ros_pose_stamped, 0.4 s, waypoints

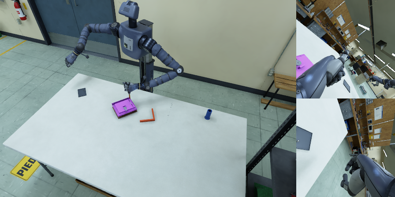R 561 -377 996, 21 -53 -82, 94 35 1, 2, tips 17 35 106, 18 60 108, 6 43 74, -10 41 66, -22 39 60. L 363 171 975, 26 -96 7, -96 -27 -7, 0, tips 65 -95 80, 22 -32 66, 5 -29 63, -11 -28 62, -28 -38 72. Base. Camera 1104 1195 2042, -51 -49 -71, -69 72 0
right_pose: {position: {x: 0.5613, y: -0.3767, z: 0.9964}, orientation: {x: 0.543, y: 0.784, z: -0.167, w: 0.248}}
right_gripper: {position: 0.0018}
right_thumb: {thumb_x: 0.0174, thumb_y: 0.0346, thumb_z: 0.1064}
right_index: {index_x: 0.0182, index_y: 0.0596, index_z: 0.1078}
right_middle: {middle_x: 0.0064, middle_y: 0.0432, middle_z: 0.0743}
right_ring: {ring_x: -0.0097, ring_y: 0.0405, ring_z: 0.0659}
right_little: {little_x: -0.0215, little_y: 0.0393, little_z: 0.0597}
left_pose: {position: {x: 0.3627, y: 0.1706, z: 0.9753}, orientation: {x: 0.528, y: -0.433, z: 0.595, w: 0.424}}
left_gripper: {position: 0.0000}
left_thumb: {thumb_x: 0.0651, thumb_y: -0.0954, thumb_z: 0.0796}
left_index: {index_x: 0.0222, index_y: -0.0324, index_z: 0.0658}
left_middle: {middle_x: 0.0053, middle_y: -0.0291, middle_z: 0.0625}
left_ring: {ring_x: -0.0109, ring_y: -0.0283, ring_z: 0.0621}
left_little: {little_x: -0.0278, little_y: -0.0384, little_z: 0.0716}
base: {forward: 0.0000, left: 0.0000, turn_left: 0.000}

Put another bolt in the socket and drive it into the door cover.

right_pose: {position: {x: 0.5625, y: -0.3788, z: 0.9970}, orientation: {x: 0.545, y: 0.783, z: -0.169, w: 0.249}}
right_thumb: {thumb_x: 0.0170, thumb_y: 0.0354, thumb_z: 0.1058}
right_index: {index_x: 0.0182, index_y: 0.0594, index_z: 0.1076}
right_middle: {middle_x: 0.0063, middle_y: 0.0434, middle_z: 0.0742}
right_ring: {ring_x: -0.0097, ring_y: 0.0405, ring_z: 0.0660}
right_little: {little_x: -0.0212, little_y: 0.0396, little_z: 0.0581}
left_pose: {position: {x: 0.3630, y: 0.1723, z: 0.9706}, orientation: {x: 0.528, y: -0.428, z: 0.594, w: 0.431}}
left_thumb: {thumb_x: 0.0634, thumb_y: -0.0964, thumb_z: 0.0797}
left_index: {index_x: 0.0218, index_y: -0.0350, index_z: 0.0621}
left_middle: {middle_x: 0.0056, middle_y: -0.0329, middle_z: 0.0580}
left_ring: {ring_x: -0.0114, ring_y: -0.0300, ring_z: 0.0580}
left_little: {little_x: -0.0278, little_y: -0.0385, little_z: 0.0701}
